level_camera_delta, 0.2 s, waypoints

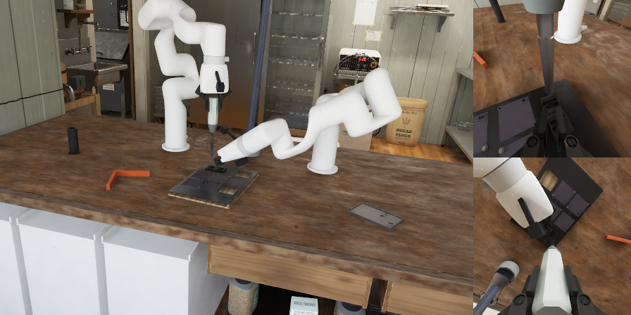R -69 330 1439, 1 100 0, -96 1 -29, 34. L -31 534 1407, -57 60 57, 71 0 71, 12. Camera 604, 2 35 94, 100 -5 0

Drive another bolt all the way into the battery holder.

R500505500500500500466 L526510489504500503500
